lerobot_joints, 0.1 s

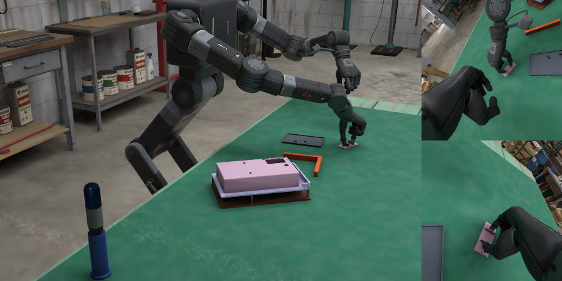R joints 66 3 -77 37 90 -46 -42, 604 29 17, 0 0 -100, 44 90 0, 15, tips 15 25 124, 16 67 125, 7 45 63, -10 43 56, -22 42 51. L joints 50 38 -42 95 62 -72 -7, 532 165 153, 0 0 -100, -71 71 0, 5, tips 18 -32 106, 18 -62 108, 7 -44 74, -10 -41 66, -21 -39 59. Torso joints 309. Base. Camera 1040 -1750 719, -47 81 -37, 87 50 -1
{"right_j1.pos": 66.2, "right_j2.pos": 3.0, "right_j3.pos": -77.2, "right_j4.pos": 37.1, "right_j5.pos": 90.2, "right_j6.pos": -45.8, "right_j7.pos": -42.4, "right_grip.pos": 16, "right_thumb_x.pos": 15.3, "right_thumb_y.pos": 25.3, "right_thumb_z.pos": 124.2, "right_index_x.pos": 15.6, "right_index_y.pos": 66.6, "right_index_z.pos": 125.3, "right_middle_x.pos": 6.8, "right_middle_y.pos": 44.8, "right_middle_z.pos": 62.9, "right_ring_x.pos": -10.0, "right_ring_y.pos": 43.2, "right_ring_z.pos": 56.0, "right_little_x.pos": -21.6, "right_little_y.pos": 41.5, "right_little_z.pos": 51.1, "left_j1.pos": 49.8, "left_j2.pos": 37.7, "left_j3.pos": -42.2, "left_j4.pos": 94.8, "left_j5.pos": 62.5, "left_j6.pos": -71.9, "left_j7.pos": -7.2, "left_grip.pos": 6, "left_thumb_x.pos": 17.9, "left_thumb_y.pos": -32.4, "left_thumb_z.pos": 106.3, "left_index_x.pos": 18.1, "left_index_y.pos": -61.7, "left_index_z.pos": 107.8, "left_middle_x.pos": 6.6, "left_middle_y.pos": -44.0, "left_middle_z.pos": 74.2, "left_ring_x.pos": -9.8, "left_ring_y.pos": -40.5, "left_ring_z.pos": 66.2, "left_little_x.pos": -21.0, "left_little_y.pos": -39.3, "left_little_z.pos": 59.3, "t1.pos": 309.3, "forward.pos": 0.0, "left.pos": 0.0, "turn_left.pos": 0.0}

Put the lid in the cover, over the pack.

{"right_j1.pos": 66.6, "right_j2.pos": 3.6, "right_j3.pos": -77.4, "right_j4.pos": 38.3, "right_j5.pos": 89.8, "right_j6.pos": -46.2, "right_j7.pos": -41.3, "right_grip.pos": 0, "right_thumb_x.pos": 16.8, "right_thumb_y.pos": 39.5, "right_thumb_z.pos": 120.5, "right_index_x.pos": 17.1, "right_index_y.pos": 53.0, "right_index_z.pos": 122.0, "right_middle_x.pos": 6.8, "right_middle_y.pos": 44.8, "right_middle_z.pos": 62.8, "right_ring_x.pos": -10.4, "right_ring_y.pos": 42.6, "right_ring_z.pos": 55.7, "right_little_x.pos": -21.0, "right_little_y.pos": 40.7, "right_little_z.pos": 51.4, "left_j1.pos": 49.8, "left_j2.pos": 37.7, "left_j3.pos": -42.2, "left_j4.pos": 94.8, "left_j5.pos": 62.5, "left_j6.pos": -71.9, "left_j7.pos": -7.2, "left_grip.pos": 6, "left_thumb_x.pos": 18.0, "left_thumb_y.pos": -32.4, "left_thumb_z.pos": 106.3, "left_index_x.pos": 18.2, "left_index_y.pos": -62.0, "left_index_z.pos": 108.2, "left_middle_x.pos": 6.6, "left_middle_y.pos": -43.7, "left_middle_z.pos": 74.6, "left_ring_x.pos": -9.8, "left_ring_y.pos": -40.5, "left_ring_z.pos": 66.3, "left_little_x.pos": -20.7, "left_little_y.pos": -39.4, "left_little_z.pos": 58.8, "t1.pos": 309.3, "forward.pos": 0.0, "left.pos": 0.2, "turn_left.pos": 0.0}
